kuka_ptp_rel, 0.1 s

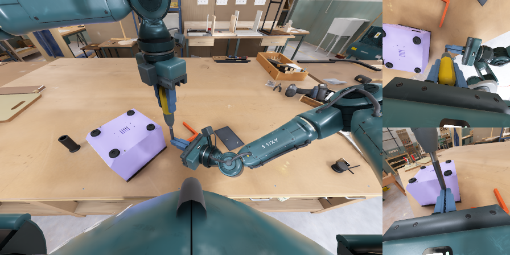R joints 89 28 -128 127 -36 -49 -61, 393 59 179, 55 81 -21, 83 -56 0, 2. L joints 118 27 -94 103 116 -93 36, 395 66 339, 0 0 -100, -64 -77 0, 29. Torso joints 377. Base. Head 0 46. Camera 110 0 546, 69 0 -72, 0 -100 0

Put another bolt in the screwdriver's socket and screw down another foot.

R: GRIP(0.0)
L: PTP_REL {A1 -0.06, A2 0.11, A3 -0.01, A4 -0.15, A5 -0.08, A6 -0.09, A7 -0.24}
L: GRIP(0.1)
